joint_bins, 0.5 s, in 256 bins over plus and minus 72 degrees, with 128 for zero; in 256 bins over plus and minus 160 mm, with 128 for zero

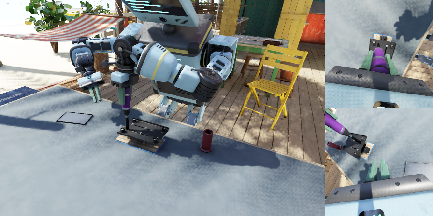R joints 97 76 -71 132 87 -42 -163, 455 -201 123, 38 64 -67, 64 -70 -31, 11. L joints 117 10 -67 90 85 -109 -13, 501 0 194, 1 -6 -100, -100 0 -1, 33. Torso joints 335. Base. Camera 1107 476 566, -78 -40 -47, -47 88 4

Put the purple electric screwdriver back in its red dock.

127 128 127 128 127 129 128 25 152 147 112 139 156 139 129 1 132 128 128 128
